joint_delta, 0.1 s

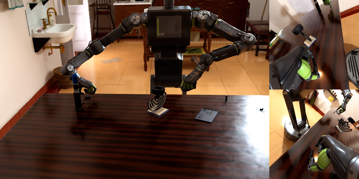R joints 19 57 -14 52 89 -102 -124, 320 -525 24, -7 -1 -100, -16 99 0, 28, tips 16 17 107, 16 77 107, 6 44 74, -10 40 66, -21 39 60. L joints 48 59 -82 123 51 -41 15, 343 121 69, -5 -4 -100, -56 83 -1, 19, tips 17 -23 107, 17 -71 108, 6 -44 67, -10 -41 59, -22 -41 54. Torso joints 452. Base. Camera 2046 0 828, -91 -11 -40, -11 99 -4

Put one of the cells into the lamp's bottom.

R500500500499500500500501t500499500i500500500m500500501r500500500l500500499 L601460485465699465316485t500497499i501504499m500500500r500500501l501500500 B500500500
